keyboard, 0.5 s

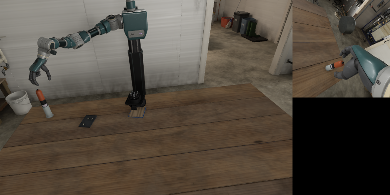R -665 489 969, 0 100 0, -62 0 -78, 62, tips 15 8 125, 23 85 125, 6 85 125, -10 40 66, -21 39 60. Base. Camera 761, -3 56 83, 100 6 0

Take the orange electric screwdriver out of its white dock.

B 0 -50 0.0
